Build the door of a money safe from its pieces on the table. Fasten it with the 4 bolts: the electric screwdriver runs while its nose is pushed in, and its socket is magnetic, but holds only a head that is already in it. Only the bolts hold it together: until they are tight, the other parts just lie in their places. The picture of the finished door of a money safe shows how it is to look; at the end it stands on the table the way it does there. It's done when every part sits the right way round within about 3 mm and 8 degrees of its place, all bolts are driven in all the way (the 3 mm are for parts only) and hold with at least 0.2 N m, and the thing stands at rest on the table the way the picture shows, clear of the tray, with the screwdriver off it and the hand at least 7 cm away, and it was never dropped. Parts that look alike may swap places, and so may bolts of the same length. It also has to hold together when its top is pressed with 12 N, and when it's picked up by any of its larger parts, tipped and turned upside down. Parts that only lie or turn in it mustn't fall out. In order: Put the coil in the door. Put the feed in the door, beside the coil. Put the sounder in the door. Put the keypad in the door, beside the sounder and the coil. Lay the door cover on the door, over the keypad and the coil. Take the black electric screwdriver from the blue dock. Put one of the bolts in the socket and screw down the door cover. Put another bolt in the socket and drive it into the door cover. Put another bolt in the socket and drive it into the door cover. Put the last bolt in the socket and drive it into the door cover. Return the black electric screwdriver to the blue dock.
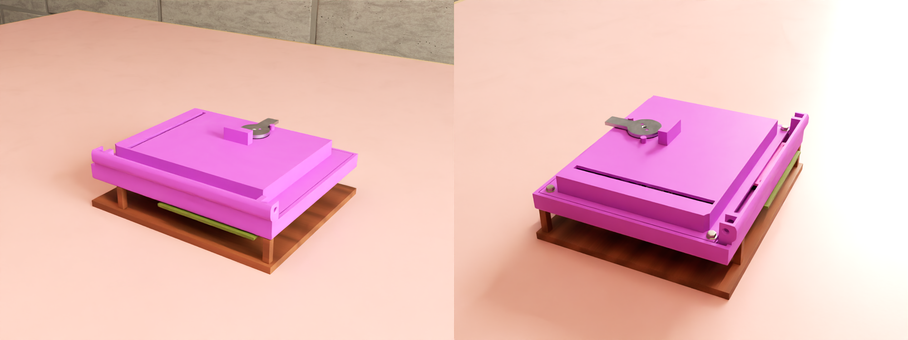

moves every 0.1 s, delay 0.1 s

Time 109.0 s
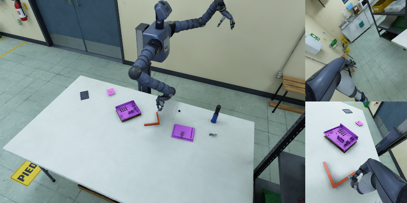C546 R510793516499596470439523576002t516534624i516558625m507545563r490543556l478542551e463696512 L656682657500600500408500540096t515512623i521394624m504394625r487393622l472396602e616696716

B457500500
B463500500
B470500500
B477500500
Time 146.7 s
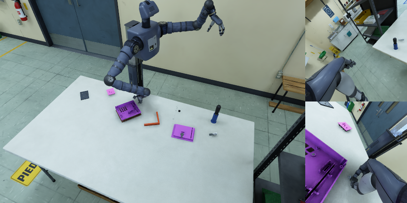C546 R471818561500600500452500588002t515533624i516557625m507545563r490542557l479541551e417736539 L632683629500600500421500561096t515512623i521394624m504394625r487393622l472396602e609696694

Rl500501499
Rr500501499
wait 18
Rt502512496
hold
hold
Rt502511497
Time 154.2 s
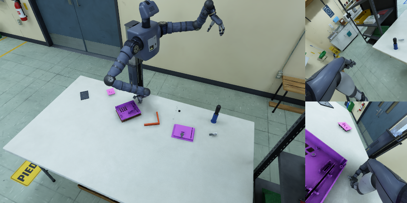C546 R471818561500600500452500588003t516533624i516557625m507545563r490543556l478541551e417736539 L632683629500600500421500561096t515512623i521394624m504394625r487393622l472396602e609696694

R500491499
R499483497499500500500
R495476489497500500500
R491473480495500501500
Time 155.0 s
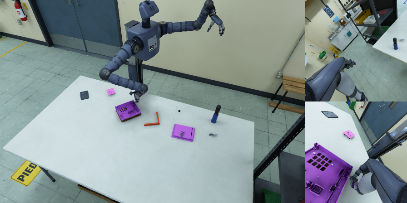C546 R465801546497599488454510588003t516533624i516557625m507545563r490543556l478541551e413718534 L632683629500600500421500561096t515512623i521394624m504394625r487393622l472396602e609696694

R485491466492501502500
R488496472493501502500
R488501474493501502500
R488505474494501502500
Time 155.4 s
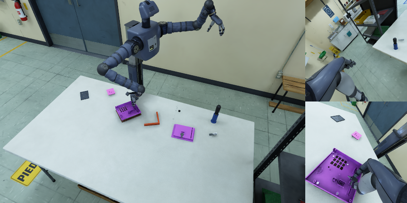C546 R458798530494597475455519587003t516533624i516557625m507545563r490543556l478541551e411705533 L632683629500600500421500561096t515512623i521394624m504394625r487393622l472396602e609696694

R491510482496501501500
R496513492
R499509498499500500500
hold
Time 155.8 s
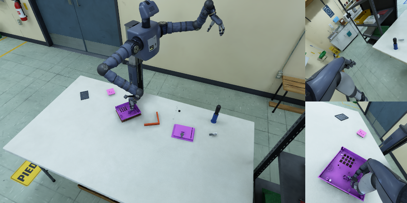C546 R455802524492596472456522587003t516533624i516557625m507545563r490543556l478541551e411708533 L632683629500600500421500561096t515512623i521394624m504394625r487393622l472396602e609696694

hold
hold
hold
hold
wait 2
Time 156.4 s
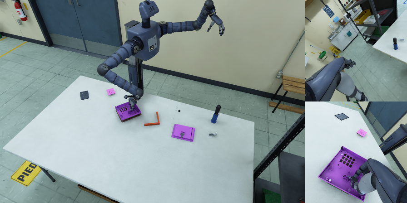C546 R455802525492596471456522587003t516533624i516557625m507545563r490543556l478541551e411708533 L632683629500600500421500561096t515512623i521394624m504394625r487393622l472396602e609696694

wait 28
Rt501512496
hold
hold
hold
hold
hold
R500501500499500500500
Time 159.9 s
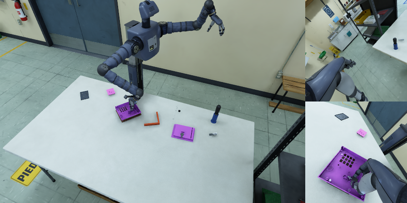C546 R455802525492596471456522587002t516534624i516558625m507545563r490543556l478541551e411708533 L632683629500600500421500561096t515512623i521394624m504394625r487393622l472396602e609696694

R500502501497501499500
R501504502496501499500
R501505502
R500506502499500500500
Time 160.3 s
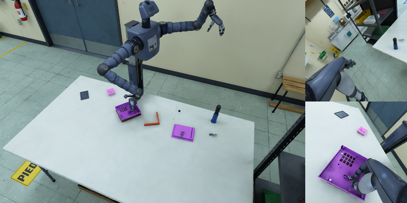C546 R456804525493594468457526586002t516534624i516558625m507545563r490543556l478541551e411707533 L632683629500600500421500561096t515512623i521394624m504394625r487393622l472396602e609696694

R500505500
R501504500
R501503500
R500503501
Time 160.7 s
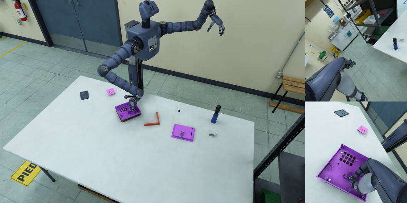C546 R456806525493594467457527586002t516534624i516558625m507545563r490543556l478541551e411710534 L632683629500600500421500561096t515512623i521394624m504394625r487393622l472396602e609696694

R499501501
R499500501501500500500
R499500501503500502500
R500500499506500504500
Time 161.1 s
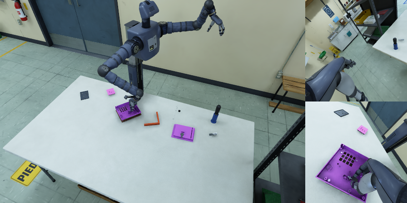C546 R455806525492595468456525586002t516534624i516558625m507545563r490543556l478541551e411710534 L632683629500600500421500561096t515512623i521394624m504394625r487393622l472396602e609696694

R501500498510500505500
R502500497512501506500
R503500497512500506500
R504501498509500505500
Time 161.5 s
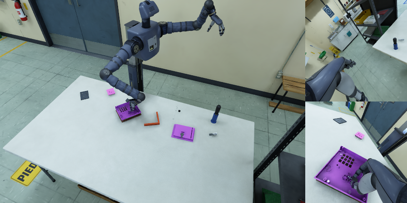C546 R456806525485597483456509589002t516534624i516558625m507545563r490543556l478541551e413718534 L632683629500600500421500561096t515512623i521394624m504394625r487393622l472396602e609696694

R503501499504500501500
R501500500501500498500
R501500501500500495500t501511497
R500500501501500494500
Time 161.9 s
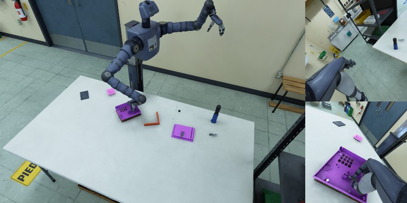C546 R456807525486598489456503589002t516534624i516558625m507545563r490543556l478541551e415722534 L632683629500600500421500561096t515512623i521394624m504394625r487393622l472396602e609696694

R499500500503500493500
R498501499504500492500
R498501499504500491500
R498500499503500492500
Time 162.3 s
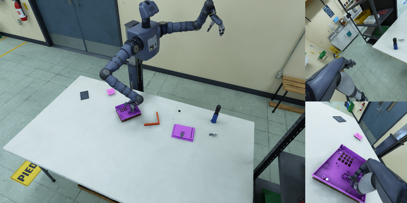C546 R456807525498600494456504590003t517533624i517557625m507545563r490543556l478541551e413717534 L632683629500600500421500561096t515512623i521394624m504394625r487393622l472396602e609696694

R498500499503500494500
R498500499
R499500499500500500500
R500501500499500502500
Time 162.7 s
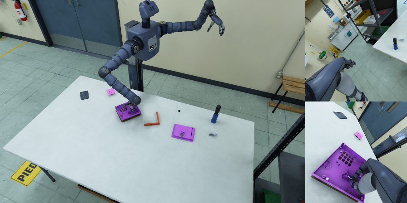C546 R456807524503600497456504590003t516533624i516557625m507545563r490543556l478541551e412714534 L632683629500600500421500561096t515512623i521394624m504394625r487393622l472396602e609696694

R500501500499500502500
R500501500
hold
hold
